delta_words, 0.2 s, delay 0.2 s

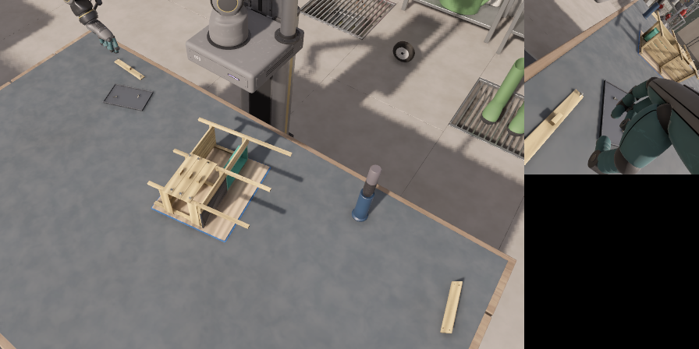R -518 1038 1295, 1 100 0, 76 -1 -65, 16, tips 14 20 90, 14 59 92, 5 37 63. Base. Camera 1138, 1 81 59, 100 -1 0

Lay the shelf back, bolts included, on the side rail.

R right 19 down 41 away 9 open 1t500500500i500500500m500500500 B500500500
